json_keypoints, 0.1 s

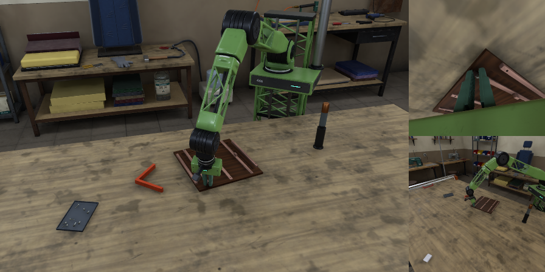R 973 -8 12, -21 -5 -98, 21 -98 0, 11. Base. Camera 1959 468 874, -77 -39 -50, -44 90 -1
{"arm": {"points": [998.8, -2.9, 129.6, 970.1, 6.8, 12.4, 976.5, -23.6, 12.4]}, "base": [0.0, 0.0, 0.000]}

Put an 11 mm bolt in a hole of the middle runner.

{"arm": {"points": [996.4, -3.2, 140.8, 966.9, 10.9, 23.6, 975.1, -28.3, 23.6]}, "base": [0.1, -0.1, 0.000]}
